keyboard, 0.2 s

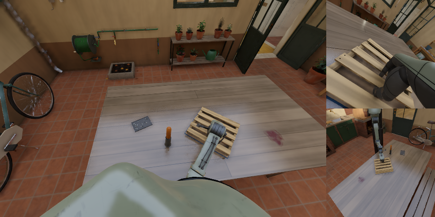R 340 790 437, 1 100 1, 59 -1 81, 23, tips 20 27 149, 20 85 150, 8 52 89, -13 49 80. Base. Head 50 50. Camera 845, 0 77 64, 100 0 0

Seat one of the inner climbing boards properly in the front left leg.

> x9 thumb 0 2 0 index 1 -3 0
